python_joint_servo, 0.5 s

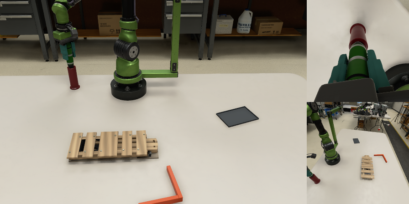R joints 43 -11 -50 128 -29 69 22, -40 -268 170, -1 0 -100, -78 63 0, 31. Camera 1177 86 723, -83 2 -56, 3 100 0
arm.servo_j([0.757, -0.192, -0.875, 2.239, -0.509, 1.211, 0.385])
arm.gripper.move(0.031)

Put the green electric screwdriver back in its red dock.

arm.servo_j([0.755, -0.182, -0.882, 2.247, -0.497, 1.191, 0.385])
arm.gripper.move(0.000)
